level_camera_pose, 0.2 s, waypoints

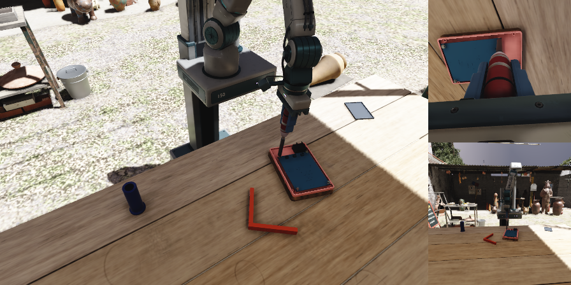R 207 509 604, 0 100 0, -21 0 98, 30. Base. Camera 688, -1 69 72, 100 2 0
R552627401500600500479500598030 B500500500

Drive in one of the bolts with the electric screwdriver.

R552628401500600500479500598000 B500500501
